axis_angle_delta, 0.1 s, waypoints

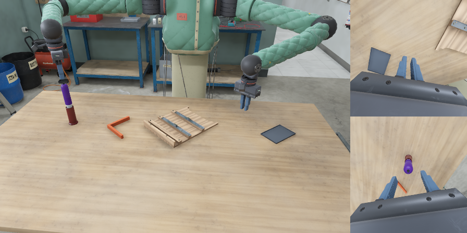R 697 -576 277, 1 -2 -100, -87 -50 0, 62. L 702 298 152, 0 0 -100, -64 -77 0, 12. Base. Camera 1798 81 760, -85 -9 -53, -10 99 0

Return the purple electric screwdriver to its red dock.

done
